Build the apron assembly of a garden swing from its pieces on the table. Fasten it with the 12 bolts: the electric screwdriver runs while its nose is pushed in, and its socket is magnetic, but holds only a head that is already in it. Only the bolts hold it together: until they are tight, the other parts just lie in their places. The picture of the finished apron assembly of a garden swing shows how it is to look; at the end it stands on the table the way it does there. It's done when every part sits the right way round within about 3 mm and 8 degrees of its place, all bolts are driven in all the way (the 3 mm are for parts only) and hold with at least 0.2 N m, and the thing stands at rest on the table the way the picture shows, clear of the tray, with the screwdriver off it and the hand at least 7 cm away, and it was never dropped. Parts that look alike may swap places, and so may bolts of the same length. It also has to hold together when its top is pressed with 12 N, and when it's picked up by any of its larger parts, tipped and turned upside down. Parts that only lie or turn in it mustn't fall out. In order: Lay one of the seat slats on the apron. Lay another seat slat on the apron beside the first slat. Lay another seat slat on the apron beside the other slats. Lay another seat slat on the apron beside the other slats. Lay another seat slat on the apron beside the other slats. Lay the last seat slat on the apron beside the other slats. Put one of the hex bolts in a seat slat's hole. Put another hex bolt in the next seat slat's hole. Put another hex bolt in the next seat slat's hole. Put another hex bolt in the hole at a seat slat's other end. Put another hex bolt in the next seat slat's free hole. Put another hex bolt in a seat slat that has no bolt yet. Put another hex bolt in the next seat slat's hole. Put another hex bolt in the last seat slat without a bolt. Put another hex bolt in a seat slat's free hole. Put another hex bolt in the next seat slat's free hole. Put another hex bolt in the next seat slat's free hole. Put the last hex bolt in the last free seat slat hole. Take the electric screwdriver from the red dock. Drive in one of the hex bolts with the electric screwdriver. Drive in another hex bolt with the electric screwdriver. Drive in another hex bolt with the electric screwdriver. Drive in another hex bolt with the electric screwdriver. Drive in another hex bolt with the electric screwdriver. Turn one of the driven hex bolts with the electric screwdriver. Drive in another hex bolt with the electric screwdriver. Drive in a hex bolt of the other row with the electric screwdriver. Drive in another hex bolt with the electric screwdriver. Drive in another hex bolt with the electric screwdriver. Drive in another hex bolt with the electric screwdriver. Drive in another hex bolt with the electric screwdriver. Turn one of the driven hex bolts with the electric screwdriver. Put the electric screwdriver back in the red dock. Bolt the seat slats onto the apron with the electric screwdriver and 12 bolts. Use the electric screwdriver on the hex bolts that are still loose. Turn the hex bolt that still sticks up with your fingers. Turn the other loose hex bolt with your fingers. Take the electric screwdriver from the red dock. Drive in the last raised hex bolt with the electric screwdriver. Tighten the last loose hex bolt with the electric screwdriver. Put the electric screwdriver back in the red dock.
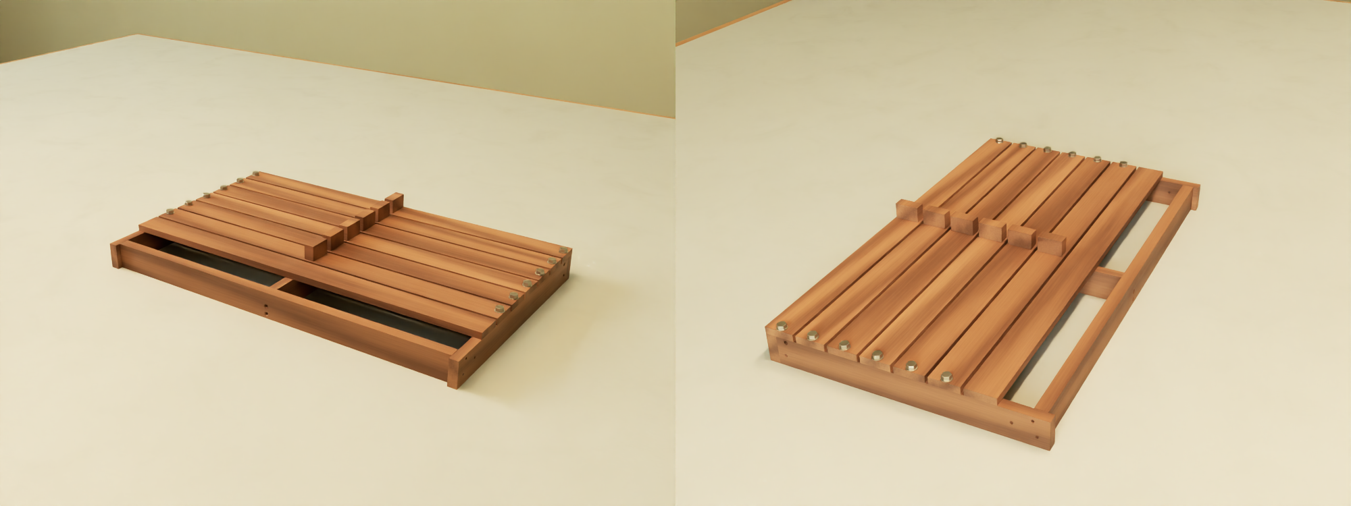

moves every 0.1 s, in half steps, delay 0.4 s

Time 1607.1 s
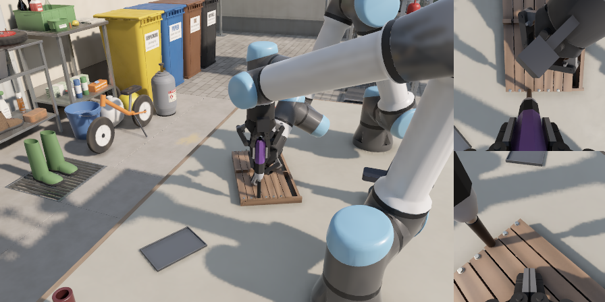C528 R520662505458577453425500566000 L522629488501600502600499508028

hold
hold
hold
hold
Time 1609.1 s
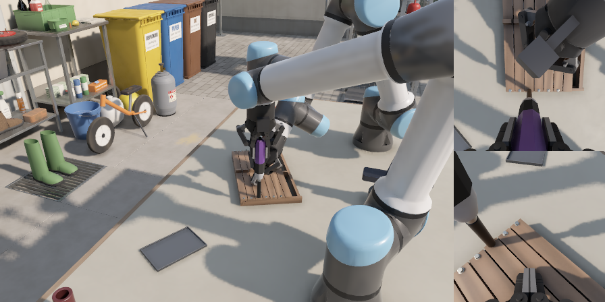C528 R520662505458577453425500566000 L522629488501600502600499508028

hold
hold
hold
hold
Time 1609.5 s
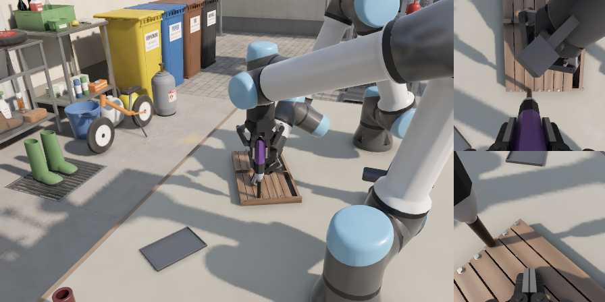C528 R520662505458577453425500566000 L522629488501600503600499508028

hold
hold
hold
hold
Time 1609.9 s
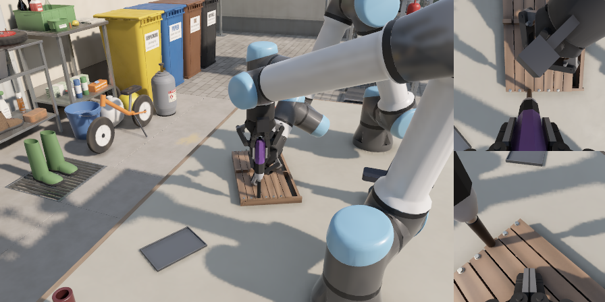C528 R520662505458577453425500566000 L522629488501600503600499508028

hold
hold
hold
hold
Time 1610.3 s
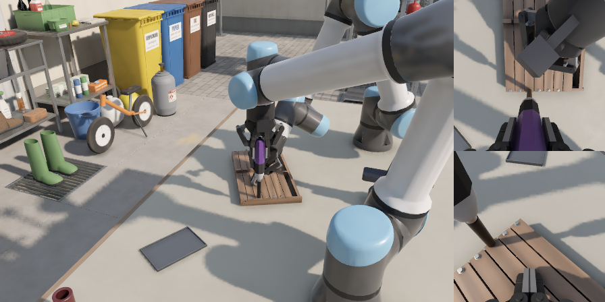C528 R520662505458578453425500566000 L522629488501600503600499508028

hold
hold
hold
hold
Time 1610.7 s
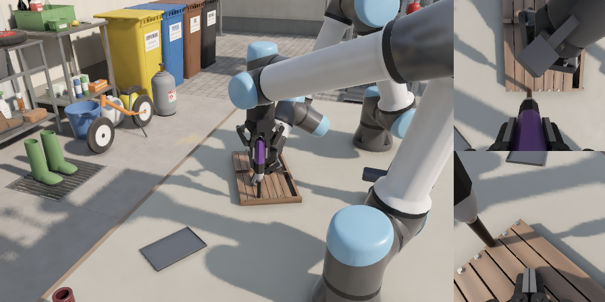C528 R520662505458577453425500566000 L522629488501600503600499508028

hold
hold
hold
hold
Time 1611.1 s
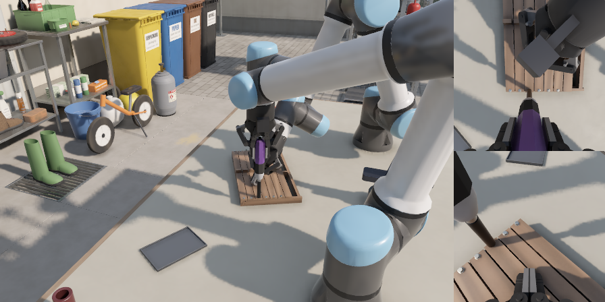C528 R520662505458577453425500566000 L522629488501600503600499508028

hold
hold
hold
hold
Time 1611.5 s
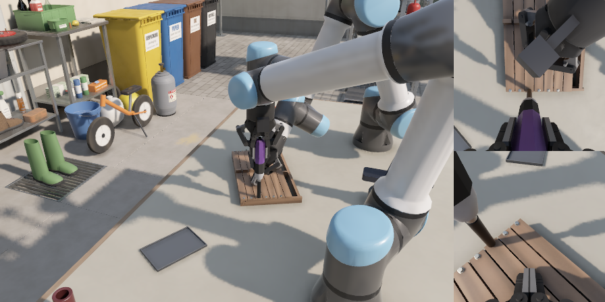C528 R520662505458578453425500566000 L522629488501600503600499508028

hold
hold
hold
hold
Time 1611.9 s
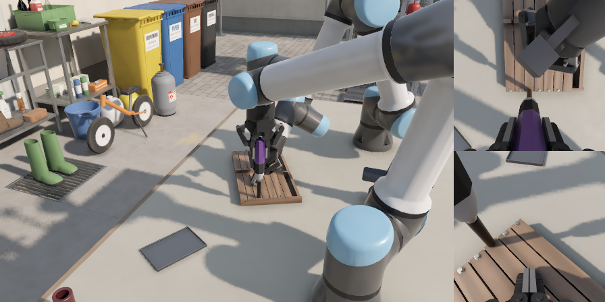C528 R520662505458578453425500566000 L522629488501600503600499508028

hold
hold
hold
hold
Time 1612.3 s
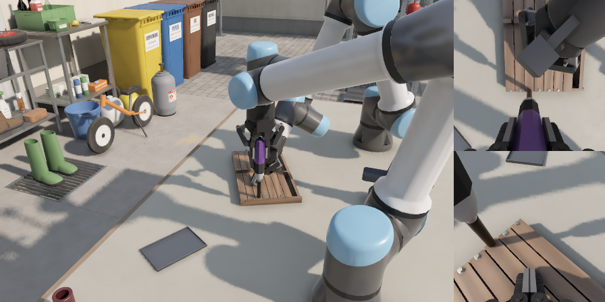C528 R520662505458577453425499566000 L522629488501600503600499508028

hold
hold
hold
hold
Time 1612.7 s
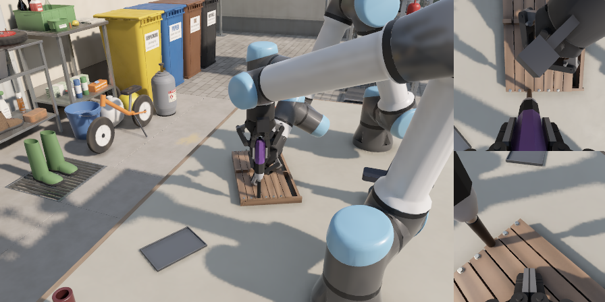C528 R520662505458578453425500566000 L522629488501600503600499508028

hold
hold
hold
hold
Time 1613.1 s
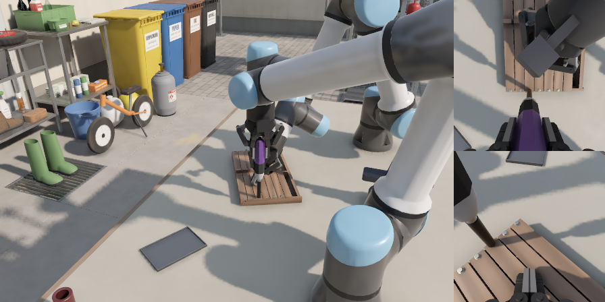C528 R520662505458577453425500566000 L522629488501600503600499508028

hold
hold
hold
hold
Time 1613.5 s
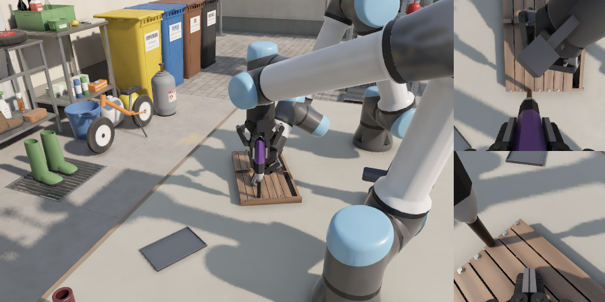C528 R520662505458578453425500566000 L522629488501600503600499508028

L502514499
hold
L502512499
L502512499
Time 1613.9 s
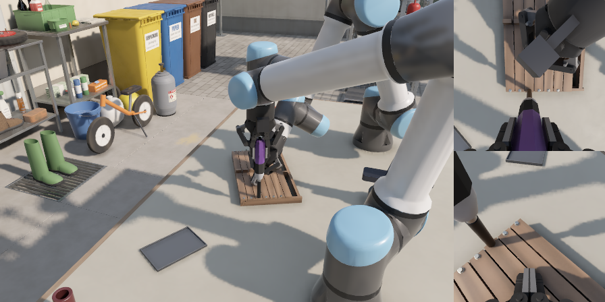C528 R520662505458578453425500566000 L522629488501600503600499508028

hold
hold
hold
hold
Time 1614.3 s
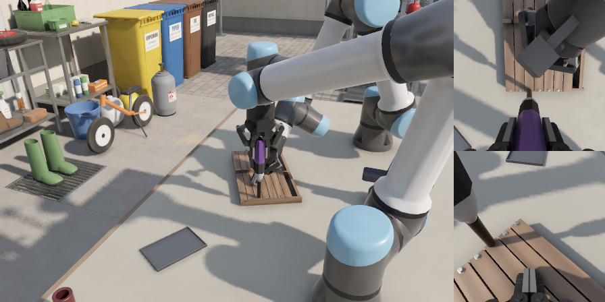C528 R520662505458578453425500566000 L522629488501600503600499508028

hold
hold
hold
hold
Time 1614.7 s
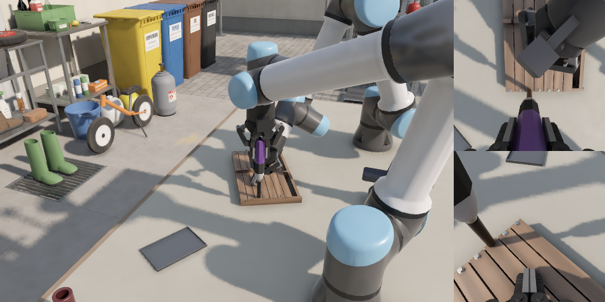C528 R520662505458577453425499566000 L522629488501600502600499508028

hold
hold
hold
hold
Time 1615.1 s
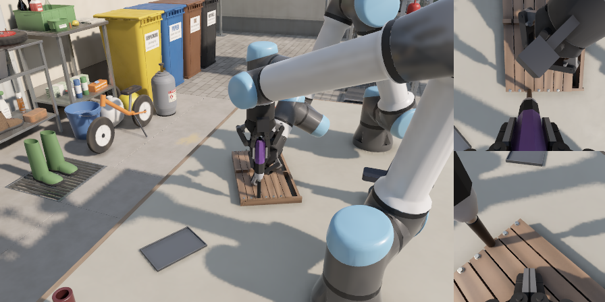C528 R520662505458578453425500566000 L522629488501600503600499508028

hold
hold
hold
hold
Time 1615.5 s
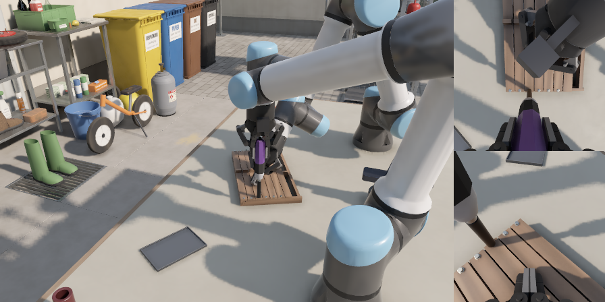C528 R520662505458577453425499566000 L522629488501600503600499508028

hold
hold
hold
L502514499
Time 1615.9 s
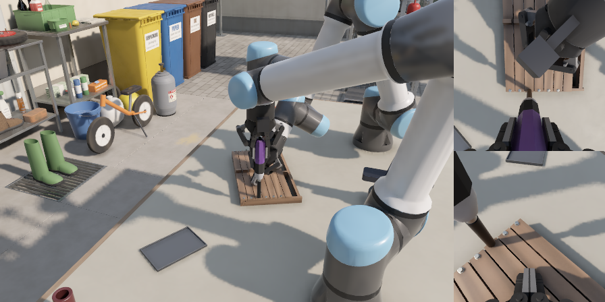C528 R520662505458577453425500566000 L522629488501600503600499508028

hold
L502512499
hold
hold
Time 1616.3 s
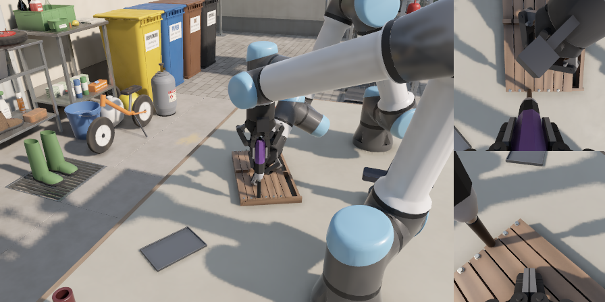C528 R520662505458578453425499566000 L522629488501600502600499508028

hold
hold
hold
hold
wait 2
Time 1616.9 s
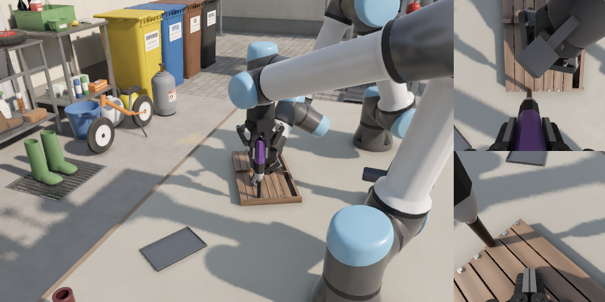C528 R520662505458577453425499566000 L522629488501600502600499508028

hold
hold
hold
hold
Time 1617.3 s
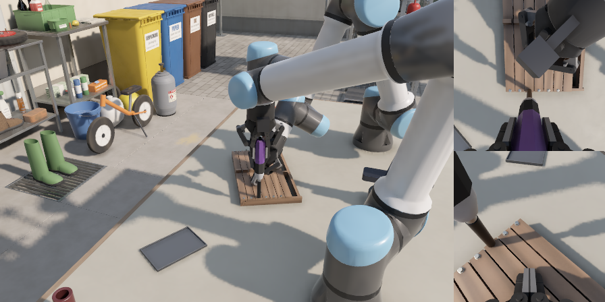C528 R520662505458577453425499566000 L522629488501600502600499508028

hold
hold
hold
hold
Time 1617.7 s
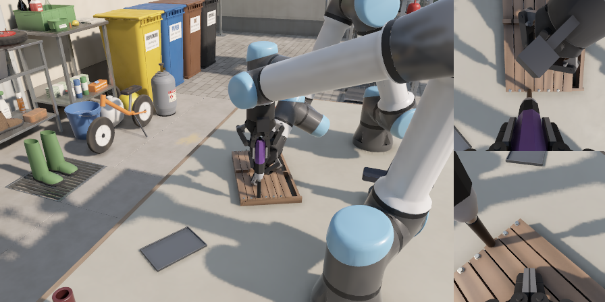C528 R520662505458578453425500566000 L522629488501600502600499508028

hold
hold
hold
hold
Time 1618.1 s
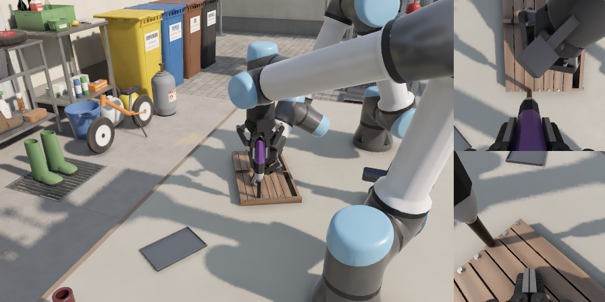C528 R520662505458578453425500566000 L522629488501600502600499508028

hold
hold
hold
hold
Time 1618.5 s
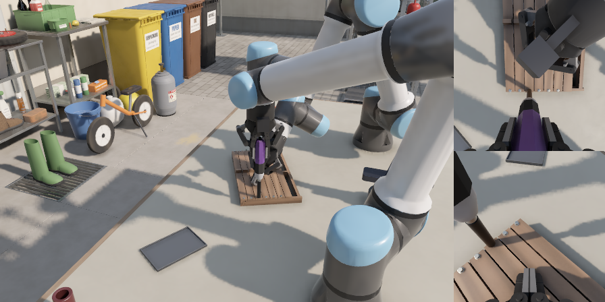C528 R520662505458578453425499566000 L522629488501600502600499508028

hold
hold
hold
hold
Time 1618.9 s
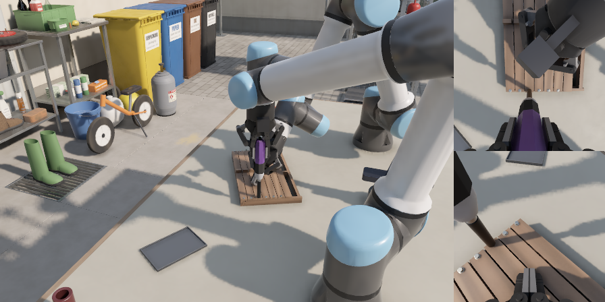C528 R520662505458578453425499566000 L522629488501600502600499508028

hold
hold
hold
hold
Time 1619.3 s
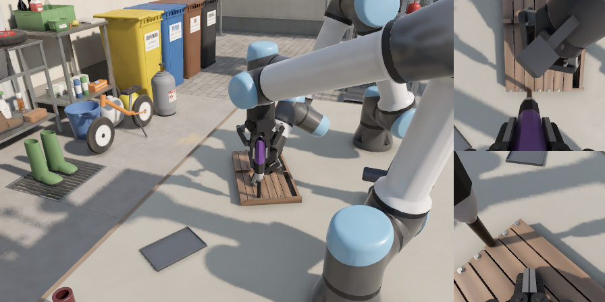C528 R520662505458577453425499566000 L522629488500600503600499508028

hold
hold
hold
hold
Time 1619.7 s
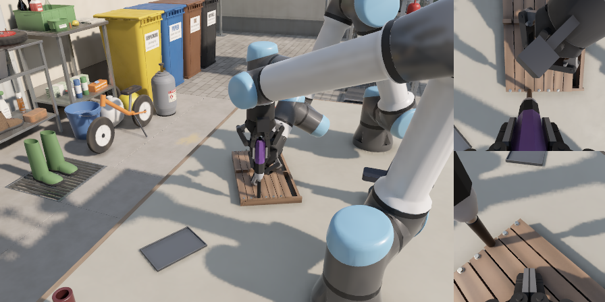C528 R520662505458577453425499566000 L522629488500600502600499508028

hold
hold
hold
hold
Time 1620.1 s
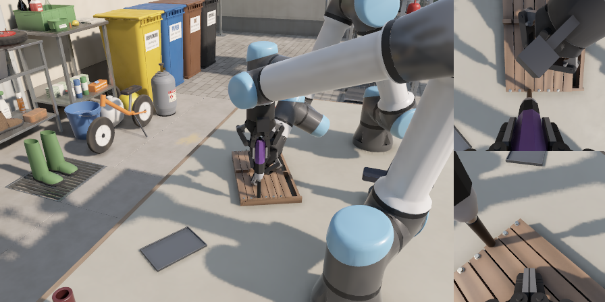C528 R520662505458578453425499566000 L522629488501600502600499508028

hold
hold
hold
hold
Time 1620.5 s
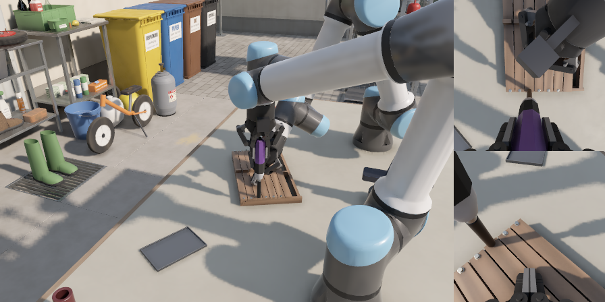C528 R520662505458577453425499566000 L522629488500600502600499508028

hold
hold
hold
hold
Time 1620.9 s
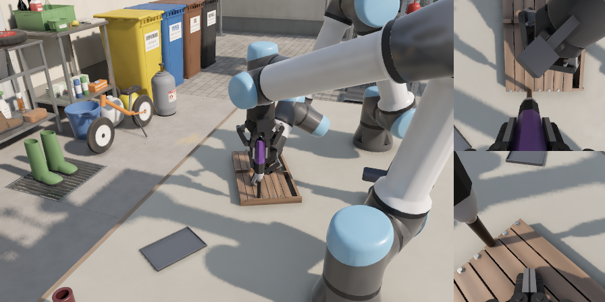C528 R520662505458577453425499566000 L522629488500600502600499508028

hold
hold
R500538500
hold
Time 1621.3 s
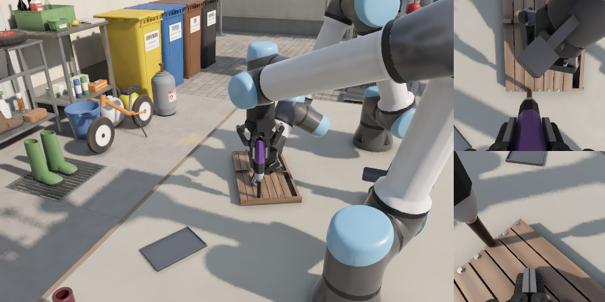C528 R520662505458578453425499566000 L522629488500600502600499508028

hold
hold
hold
hold
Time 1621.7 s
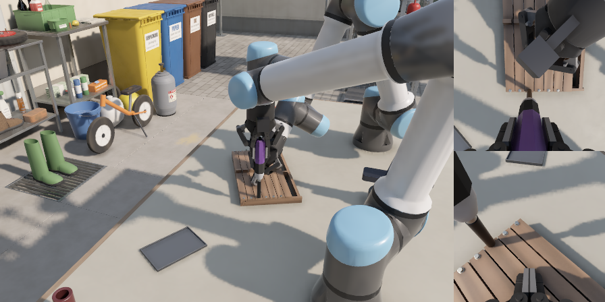C528 R520662505458578453425499566000 L522629488500600502600499508028

hold
hold
hold
hold
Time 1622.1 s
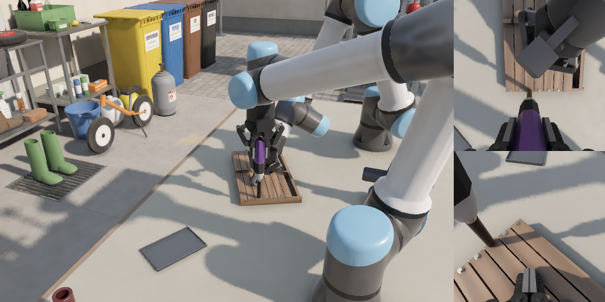C528 R520662505458578453425500566000 L522629488501600503600499508028

hold
hold
hold
hold
hold
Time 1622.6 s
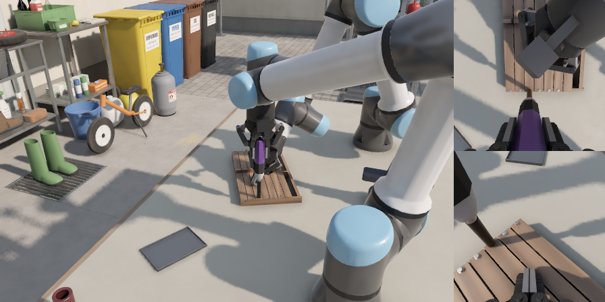C528 R520662505458578453425500566000 L522629488501600502600499508028

hold
hold
hold
hold
